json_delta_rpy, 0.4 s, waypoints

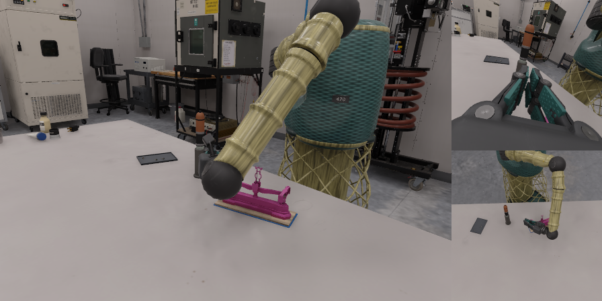R 608 -385 139, -91 -38 -14, -38 92 -5, 6. Camera 1378 -160 429, -92 -22 -32, -24 97 3

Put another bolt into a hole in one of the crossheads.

{"arm": {"position": {"x": 32.8, "y": 56.8, "z": -2.3}, "rotation": {"roll": -0.8, "pitch": 6.9, "yaw": 19.8}, "grip": 0.05}}
